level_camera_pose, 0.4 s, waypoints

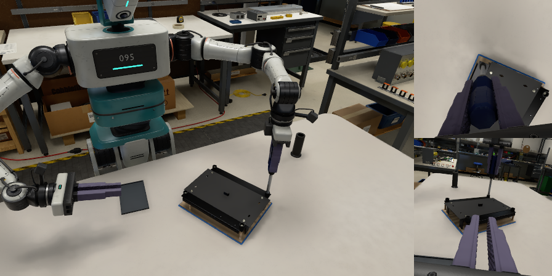R -257 614 614, 95 15 27, 28 0 -96, 14. L 229 594 718, 0 100 -1, -8 0 -100, 29. Base. Camera 782, 1 57 82, 100 -2 0
R436654404595515527528500404014 L557649429500600499492500400029 B500500500

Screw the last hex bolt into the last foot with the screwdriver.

R436654403595515527528500404014 L557650430500600499492499400000
